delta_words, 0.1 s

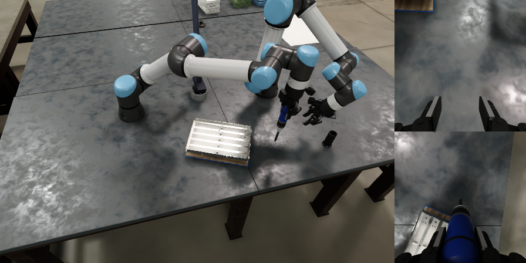R 383 789 824, -3 100 0, 25 1 -97, 38. L 567 966 962, -48 85 21, 24 -10 97, 50. Camera 1076, 0 74 67, 100 0 0

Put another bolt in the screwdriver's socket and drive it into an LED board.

R up 1 close 37 L right 27 up 3 away 20 tipnear 6 cw 12 tipright 5
